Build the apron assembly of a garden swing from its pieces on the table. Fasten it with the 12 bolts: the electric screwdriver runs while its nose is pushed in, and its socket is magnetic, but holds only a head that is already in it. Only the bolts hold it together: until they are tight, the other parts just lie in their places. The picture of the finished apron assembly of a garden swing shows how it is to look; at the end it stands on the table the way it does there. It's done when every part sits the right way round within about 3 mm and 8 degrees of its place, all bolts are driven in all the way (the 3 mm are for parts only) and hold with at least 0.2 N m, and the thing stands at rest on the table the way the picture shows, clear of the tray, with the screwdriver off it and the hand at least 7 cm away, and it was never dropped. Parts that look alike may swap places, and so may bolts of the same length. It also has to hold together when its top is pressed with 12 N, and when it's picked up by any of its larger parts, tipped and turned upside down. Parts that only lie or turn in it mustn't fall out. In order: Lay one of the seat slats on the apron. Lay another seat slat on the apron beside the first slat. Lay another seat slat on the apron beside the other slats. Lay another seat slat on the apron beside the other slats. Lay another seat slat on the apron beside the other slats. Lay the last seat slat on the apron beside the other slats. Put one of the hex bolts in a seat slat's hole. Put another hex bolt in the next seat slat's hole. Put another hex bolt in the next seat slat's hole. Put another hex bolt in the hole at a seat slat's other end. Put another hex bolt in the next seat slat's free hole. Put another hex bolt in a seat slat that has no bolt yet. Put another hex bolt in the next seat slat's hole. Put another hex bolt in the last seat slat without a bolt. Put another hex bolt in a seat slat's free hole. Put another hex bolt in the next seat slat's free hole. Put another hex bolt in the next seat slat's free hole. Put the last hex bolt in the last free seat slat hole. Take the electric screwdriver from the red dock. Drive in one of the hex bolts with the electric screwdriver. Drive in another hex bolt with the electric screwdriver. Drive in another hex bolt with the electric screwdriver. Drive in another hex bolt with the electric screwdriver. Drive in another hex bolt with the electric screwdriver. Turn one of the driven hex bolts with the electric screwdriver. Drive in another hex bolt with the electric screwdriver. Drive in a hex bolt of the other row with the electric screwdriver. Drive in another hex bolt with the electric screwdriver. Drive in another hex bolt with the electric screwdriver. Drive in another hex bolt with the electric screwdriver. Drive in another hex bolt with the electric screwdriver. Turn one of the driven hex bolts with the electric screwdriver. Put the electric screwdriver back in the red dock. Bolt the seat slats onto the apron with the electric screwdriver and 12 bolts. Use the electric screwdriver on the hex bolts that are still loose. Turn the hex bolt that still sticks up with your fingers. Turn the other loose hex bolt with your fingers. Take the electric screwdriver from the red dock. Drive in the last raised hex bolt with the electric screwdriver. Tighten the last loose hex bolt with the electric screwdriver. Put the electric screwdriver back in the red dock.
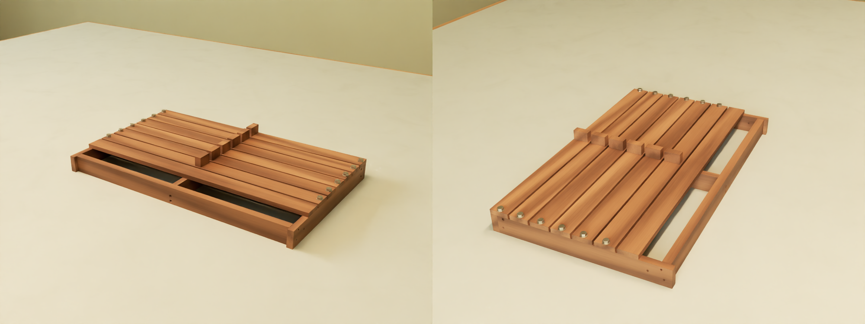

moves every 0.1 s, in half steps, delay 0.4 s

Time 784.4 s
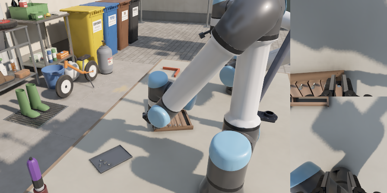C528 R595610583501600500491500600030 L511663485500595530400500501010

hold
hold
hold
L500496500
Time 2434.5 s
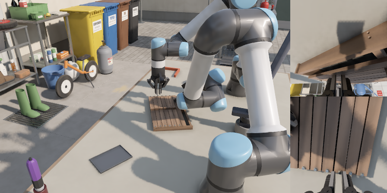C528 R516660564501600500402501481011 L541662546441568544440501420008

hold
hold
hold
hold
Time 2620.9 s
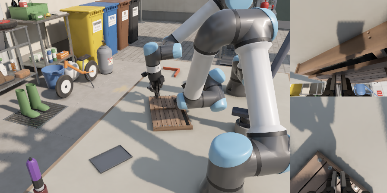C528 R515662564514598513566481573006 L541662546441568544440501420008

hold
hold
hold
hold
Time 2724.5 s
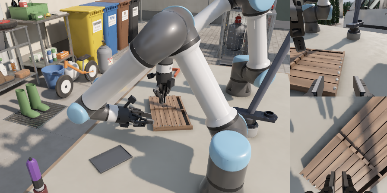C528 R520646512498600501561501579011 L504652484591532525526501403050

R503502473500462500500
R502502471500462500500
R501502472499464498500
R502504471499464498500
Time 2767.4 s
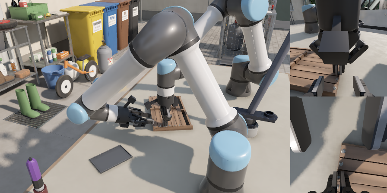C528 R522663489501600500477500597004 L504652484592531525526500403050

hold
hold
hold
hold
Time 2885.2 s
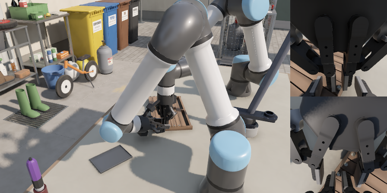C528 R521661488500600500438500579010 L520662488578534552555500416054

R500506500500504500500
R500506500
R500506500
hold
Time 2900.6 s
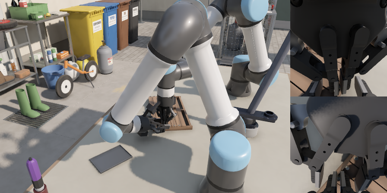C528 R521663488499600500431499573005 L520662488578534552555500417054

L499498498500488500500
L498498496502478499500
R504544503 L497498495503472501500
L495498496503476501500
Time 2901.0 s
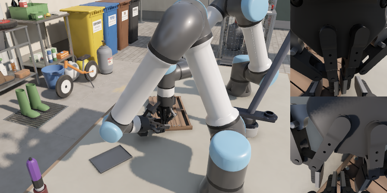C528 R521663488499600500431499573005 L520662488578534552555499417054

L499498498500486500500
L502500499500496500500
L500500500
hold
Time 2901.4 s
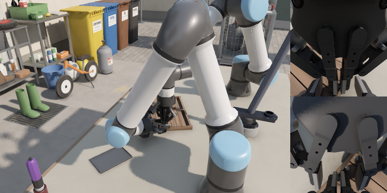C528 R521663488499600500431499573005 L520662487569534564568500426054

hold
hold
hold
hold
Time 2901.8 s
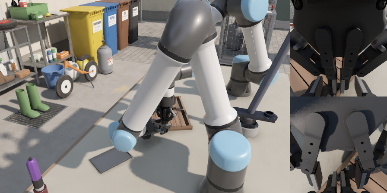C528 R521663488500600500431499573005 L520662487567534566570500429054

hold
hold
hold
hold
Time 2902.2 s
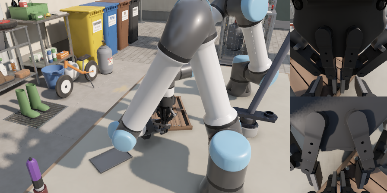C528 R521663488499600500431499573005 L520662487567534566570500429054

hold
hold
L500500500500500500460
L500500500500500500460
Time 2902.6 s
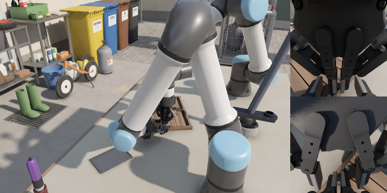C528 R521663488500600500431499573005 L520662487567534566570500429054

L500500500500500500460
hold
hold
L500500500499500498462
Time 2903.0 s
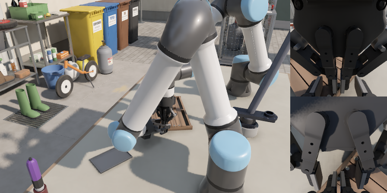C528 R521663488500600500431499573005 L520662487567534566570500429054

hold
hold
hold
hold
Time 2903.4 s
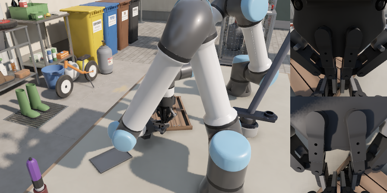C528 R521663488500600500431499573005 L520662487567534566570500429030

hold
hold
hold
hold
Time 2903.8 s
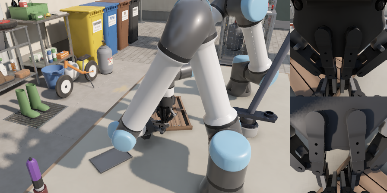C528 R521663488500600500431500573005 L520662487567534566570500429030

hold
hold
hold
hold
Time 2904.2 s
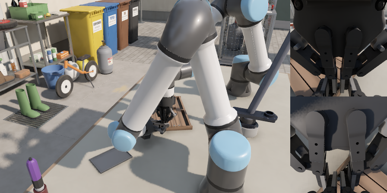C528 R521663488500600500431500573005 L520662487567534566570500429030

hold
hold
hold
hold
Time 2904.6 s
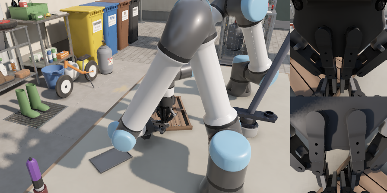C528 R521663488500600500431500573005 L520662487567534566570500429030

hold
hold
hold
hold
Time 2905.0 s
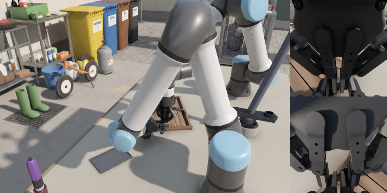C528 R521663488500600500431500573005 L520662487567534566570500429030

hold
hold
hold
hold
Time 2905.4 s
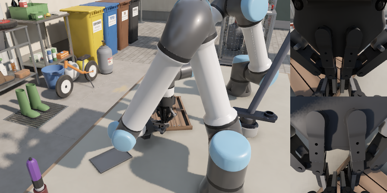C528 R521663488500600500431500573005 L520662487567534566570500429030

hold
hold
hold
hold
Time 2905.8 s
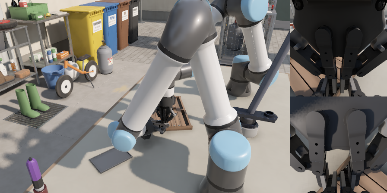C528 R521663488499600500431499573005 L520662487567534566570500429030

hold
hold
hold
hold
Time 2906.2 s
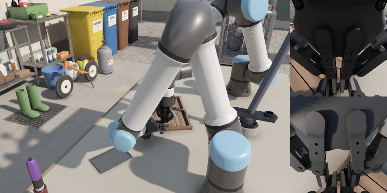C528 R521663488499600500431500573005 L520662487567534566570500429030

hold
hold
hold
hold
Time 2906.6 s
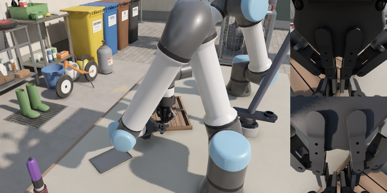C528 R521663488499600500431499573005 L520662487567534566570500429030

hold
hold
hold
hold
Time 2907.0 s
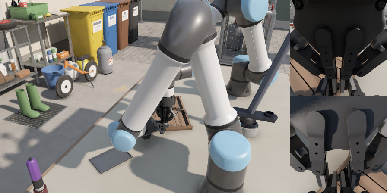C528 R521663488499600500431499573005 L520662487567534566570500429030

hold
hold
hold
hold
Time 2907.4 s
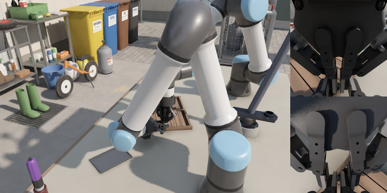C528 R521663488499600500431500573005 L520662487567534566570500429030

hold
hold
hold
hold
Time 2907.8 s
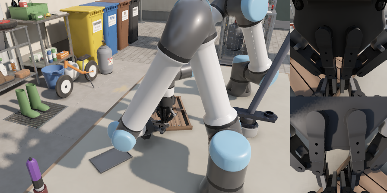C528 R521663488499600500431499573005 L520662487567534566570500429030

hold
hold
hold
hold
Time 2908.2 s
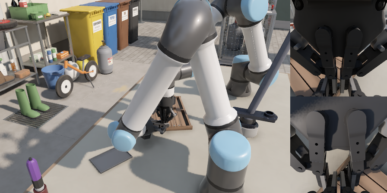C528 R521663488499600500431499573005 L520662487567534566570500429030

hold
hold
hold
hold
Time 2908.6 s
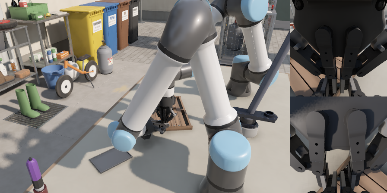C528 R521663488499600500431499573005 L520662487567534566570500429030

hold
hold
hold
hold
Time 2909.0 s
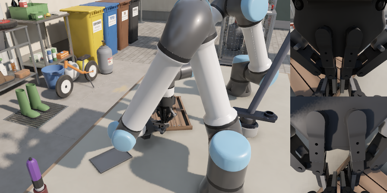C528 R521663488499600500431499573005 L520662487567534566570500429030

hold
hold
R504542503500496500500
R504540503502492499500
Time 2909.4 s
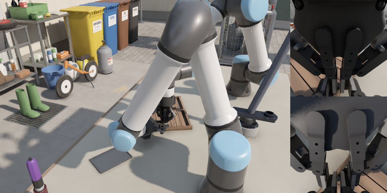C528 R521663488499600500431499573005 L520662487567534566570500429030

R504540503502490499500
R504540503500488500500
R505540504500488500500
R505540504500490500500
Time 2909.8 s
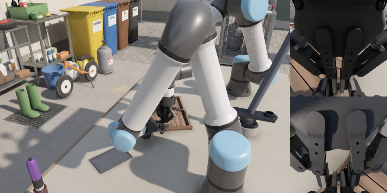C528 R521663488499600500431499572005 L520662487567534566571500429030

R505542504502492499500
hold
hold
hold
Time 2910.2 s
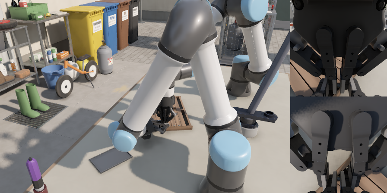C528 R521663488499600500427499569005 L520662487567534567571500429030

hold
hold
hold
hold
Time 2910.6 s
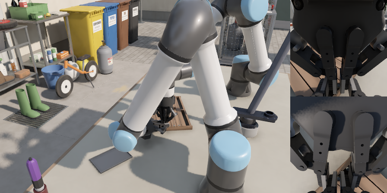C528 R521663488499600500426499568005 L520662487566534567571500430030

hold
hold
hold
hold
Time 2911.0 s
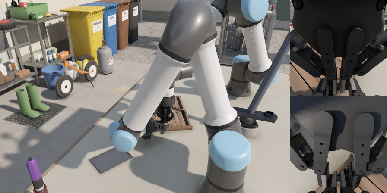C528 R521663488499600500426499568005 L520662487566534567571500430030

hold
hold
hold
hold
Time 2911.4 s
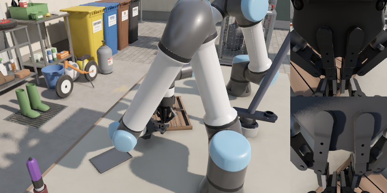C528 R521663488499600500426499567005 L520662487566534567571500429030

R505540504501496497500
R505540504501492497500
R505540504502490499500
R505542504502488499500
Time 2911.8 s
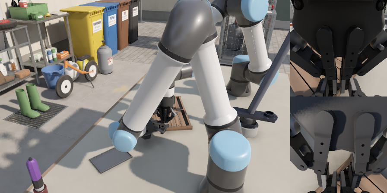C528 R521663488499600500426499567005 L520662487567534567571500429030

R505540504502486499500
R505540504502486499500
R505540504502488499500
hold
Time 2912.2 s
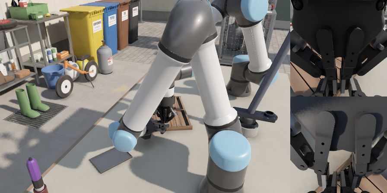C528 R521663488499600500425499566005 L520662487566534567571500430031

hold
hold
hold
hold
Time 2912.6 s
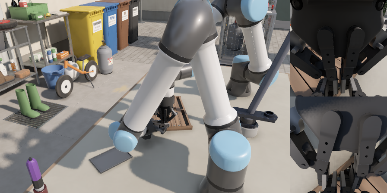C528 R521663488500600500421500562005 L520662487566534567571500430032

hold
hold
hold
hold
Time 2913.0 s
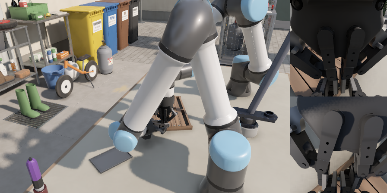C528 R521663488499600500421500561005 L520662487566534567571500430032

hold
hold
hold
L500502500500502500500
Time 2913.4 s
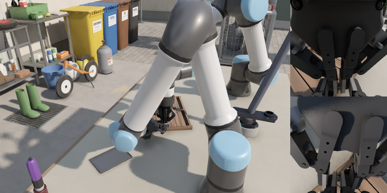C528 R521663488499600500421500561005 L520662487566534567571500430032

hold
hold
hold
hold
